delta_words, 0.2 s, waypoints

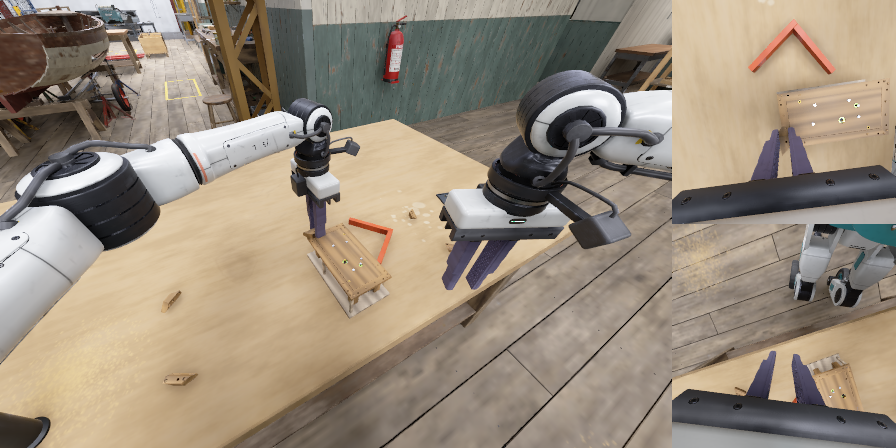R 205 334 224, 0 100 0, -100 0 -3, 30. L -45 410 420, 0 100 0, 52 0 -85, 16. Base. Camera 1257, 0 68 73, 100 0 0

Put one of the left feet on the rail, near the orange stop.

R right 0 L down 2 away 1 tipaway 0 open 15 B500500500
